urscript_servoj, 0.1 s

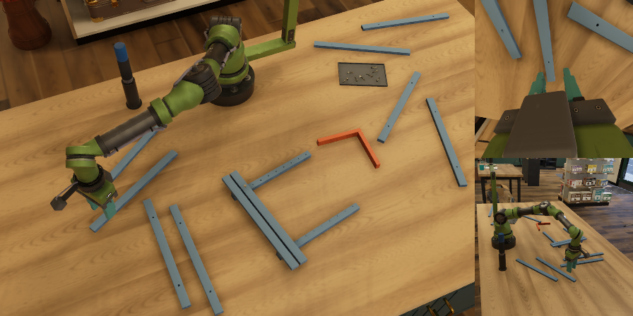R joints 27 69 -66 61 30 97 125, 319 -457 66, 0 0 -100, 83 56 0, 38. Camera 1026 -385 1171, -53 22 -82, 38 92 -1
servoj([0.4699, 1.1996, -1.1575, 1.0722, 0.5248, 1.6980, 2.1845])
rq_move(152)

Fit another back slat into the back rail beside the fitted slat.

servoj([0.4672, 1.2302, -1.1665, 1.0690, 0.5597, 1.6856, 2.2692])
